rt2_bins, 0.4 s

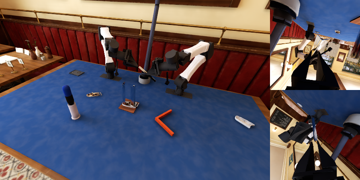R 165 -28 206, -34 90 -27, -53 -42 -74, 15. L 159 65 170, -11 -95 -29, 99 -10 -5, 20. Camera 900 226 560, -77 -26 -58, -35 94 4

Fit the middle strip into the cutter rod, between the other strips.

0 123 139 125 127 127 129 204 128 128 128 128 128 128 198
